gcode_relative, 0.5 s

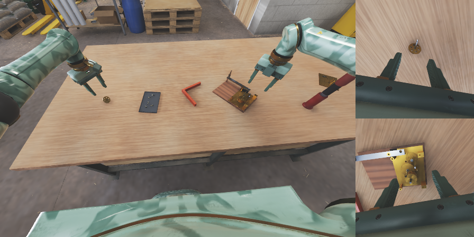R 580 -431 121, 3 0 -100, -73 -68 -2, 70. L 646 345 95, 0 -1 -100, -81 59 0, 54. Base. Camera 174 -6 510, 54 -5 -84, -9 -100 0

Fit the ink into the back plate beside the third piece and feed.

T2 G91 G1 X0.0 Y-0.2 Z-23.2 A0.5 B0.0 C-0.5 S53.9
